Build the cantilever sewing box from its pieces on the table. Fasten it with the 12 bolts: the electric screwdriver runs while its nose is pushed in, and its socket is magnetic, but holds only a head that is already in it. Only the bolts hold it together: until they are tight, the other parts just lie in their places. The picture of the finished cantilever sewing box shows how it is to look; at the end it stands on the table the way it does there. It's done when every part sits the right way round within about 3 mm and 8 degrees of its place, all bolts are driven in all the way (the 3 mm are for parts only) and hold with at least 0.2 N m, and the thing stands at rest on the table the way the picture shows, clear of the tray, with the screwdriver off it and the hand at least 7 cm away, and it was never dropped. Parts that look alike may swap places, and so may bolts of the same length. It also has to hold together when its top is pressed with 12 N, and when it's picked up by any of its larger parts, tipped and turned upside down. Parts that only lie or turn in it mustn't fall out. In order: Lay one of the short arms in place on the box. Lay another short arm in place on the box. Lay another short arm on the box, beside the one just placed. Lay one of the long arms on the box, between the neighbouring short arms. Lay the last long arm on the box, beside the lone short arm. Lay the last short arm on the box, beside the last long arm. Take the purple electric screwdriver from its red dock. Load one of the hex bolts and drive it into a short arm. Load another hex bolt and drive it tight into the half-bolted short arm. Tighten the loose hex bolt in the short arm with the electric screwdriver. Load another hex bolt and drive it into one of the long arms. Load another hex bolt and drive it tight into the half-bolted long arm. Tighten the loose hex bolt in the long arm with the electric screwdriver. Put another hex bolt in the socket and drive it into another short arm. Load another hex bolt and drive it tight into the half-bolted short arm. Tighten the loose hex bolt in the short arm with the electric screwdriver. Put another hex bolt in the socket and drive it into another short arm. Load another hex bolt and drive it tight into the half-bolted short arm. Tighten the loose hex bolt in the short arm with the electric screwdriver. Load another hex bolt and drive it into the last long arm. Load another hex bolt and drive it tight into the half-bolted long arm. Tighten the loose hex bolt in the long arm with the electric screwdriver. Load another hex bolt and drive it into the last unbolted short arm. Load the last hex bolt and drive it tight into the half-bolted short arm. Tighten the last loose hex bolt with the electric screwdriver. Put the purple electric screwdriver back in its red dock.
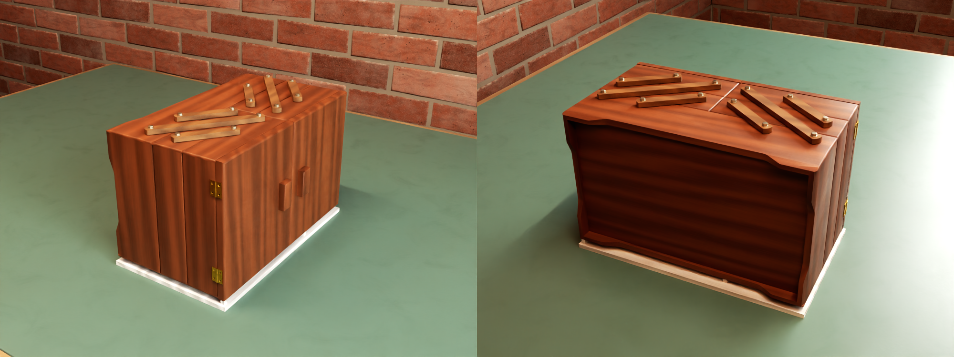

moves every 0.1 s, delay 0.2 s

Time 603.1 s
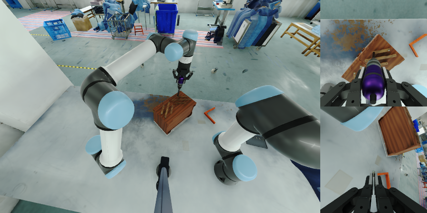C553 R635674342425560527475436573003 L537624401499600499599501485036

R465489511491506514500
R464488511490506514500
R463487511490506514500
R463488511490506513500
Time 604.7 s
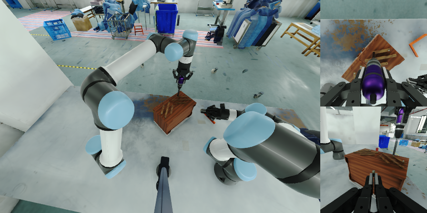C553 R575656360406517531531497595003 L537624401499600499599501485036

R490501504
R495501502
hold
R500500500500501500500
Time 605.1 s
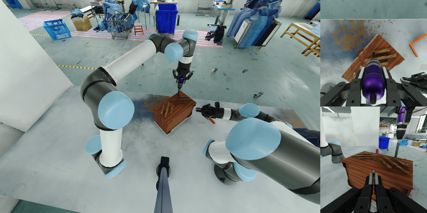C553 R567655363406516531531500595003 L537624401499600499599501485036

hold
hold
hold
hold
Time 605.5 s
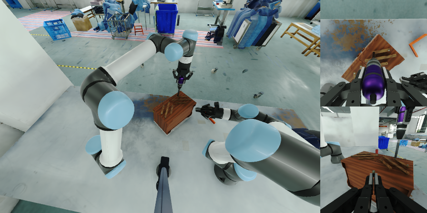C553 R566655363406516532532500595003 L537624401499600499599501485036

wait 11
L503495500
L507491500
L516492500
L524496501
L527499501
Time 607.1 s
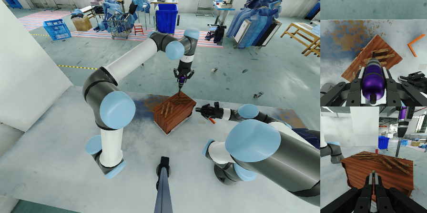C553 R566655363406516532532500595003 L539622401499600499599501485036

L525500500
L522502500
L517503501
L511503502
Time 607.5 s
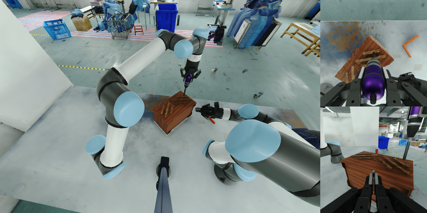C553 R566655363406516532532500595003 L549621401499600499599501485036

L505502500
L502502500
hold
hold
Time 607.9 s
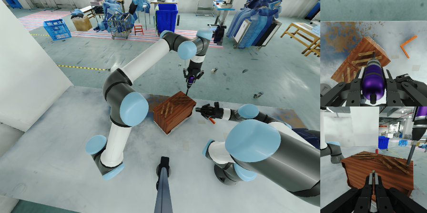C553 R566655363406516532532500595003 L554623402499600499599501485036

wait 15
L499500500
L499501500
hold
L500501500
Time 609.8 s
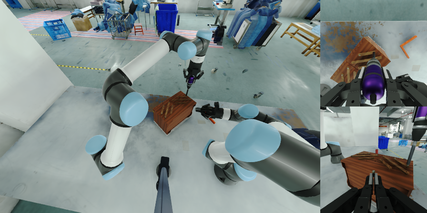C553 R566655363406516532532500595003 L554624402499600499599501485036

L500501500
hold
hold
hold
